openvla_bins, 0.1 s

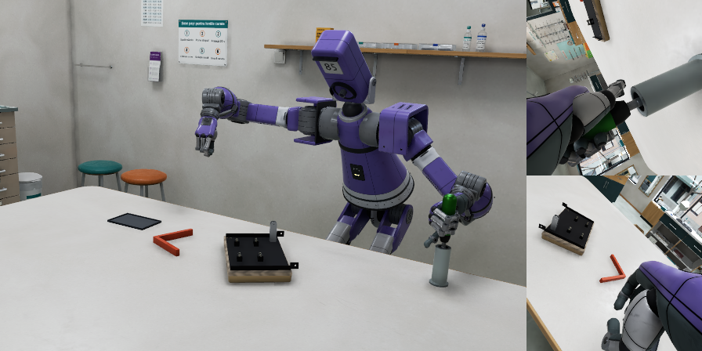R -189 -64 1805, -4 97 22, -17 21 -96, 6, tips 18 32 106, 18 62 108, 7 43 74, -10 40 66. L 464 152 1274, 2 55 -84, 100 -5 -2, 0, tips 65 -95 79, 21 -31 71, 5 -28 60, -10 -25 54. Base. Camera 1324, 4 -97 -23

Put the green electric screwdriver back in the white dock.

128 128 128 128 128 128 15 128 128 128 128 128 128 128 128 128 128 128 128 128 128 128 128 128 128 0 128 128 128 128 128 128 128 128 128 128 128 128 128 128 128
